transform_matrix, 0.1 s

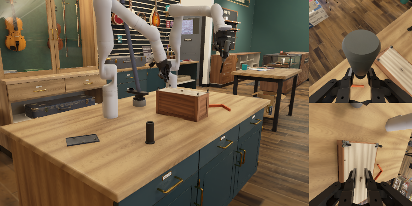R 302 -65 244, -5 49 -87, -12 86 50, 19. L 563 193 399, 38 -30 -88, -63 -77 -1, 30. Camera 1226 -1304 464, -62 75 -24, 77 64 1
right matrix: -0.992 -0.121 -0.046 0.302 -0.128 0.860 0.494 -0.065 -0.020 0.496 -0.868 0.244; gripper: 0.019
left matrix: 0.676 -0.634 0.376 0.563 -0.557 -0.774 -0.302 0.193 0.482 -0.005 -0.876 0.399; gripper: 0.030

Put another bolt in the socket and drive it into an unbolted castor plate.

right matrix: -0.962 -0.270 -0.036 0.291 -0.260 0.871 0.416 -0.044 -0.081 0.409 -0.909 0.247
left matrix: 0.675 -0.634 0.377 0.563 -0.556 -0.773 -0.305 0.193 0.485 -0.004 -0.875 0.401; gripper: 0.000
